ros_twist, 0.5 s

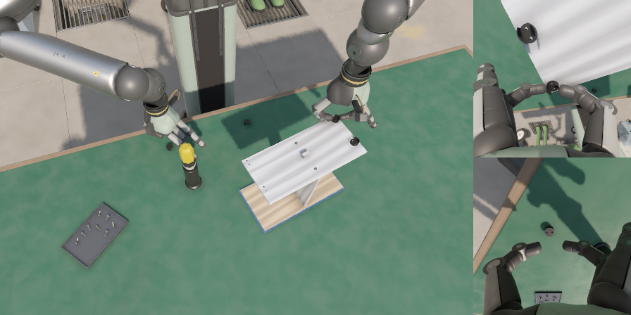R 313 -235 809, 2 3 -100, 71 71 3, 30, tips 0 -25 129, 23 102 129, 0 23 130, -23 103 129. L 484 175 956, 3 0 -100, -27 -96 -1, 16, tips 0 18 129, 23 -91 138, 0 -15 130, -23 -87 141. Base. Camera 863 -233 1634, -46 18 -87, 33 94 2

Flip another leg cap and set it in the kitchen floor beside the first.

right_twist: {linear: {x: 0.000, y: 0.000, z: 0.000}, angular: {x: 0.00, y: 0.00, z: 0.00}}
right_gripper: {position: 0.030}
right_thumb: {thumb_x: 0.000, thumb_y: 0.000, thumb_z: 0.000}
right_index: {index_x: 0.000, index_y: 0.000, index_z: 0.000}
right_middle: {middle_x: 0.000, middle_y: 0.000, middle_z: 0.000}
right_ring: {ring_x: 0.000, ring_y: 0.000, ring_z: 0.000}
left_twist: {linear: {x: 0.000, y: 0.000, z: 0.000}, angular: {x: 0.00, y: 0.00, z: 0.00}}
left_gripper: {position: 0.029}
left_thumb: {thumb_x: 0.000, thumb_y: 0.014, thumb_z: 0.001}
left_index: {index_x: 0.000, index_y: 0.000, index_z: 0.000}
left_middle: {middle_x: 0.000, middle_y: -0.010, middle_z: 0.000}
left_ring: {ring_x: 0.000, ring_y: 0.000, ring_z: 0.000}
cmd_vel: {linear: {x: 0.000, y: 0.000}, angular: {z: 0.000}}
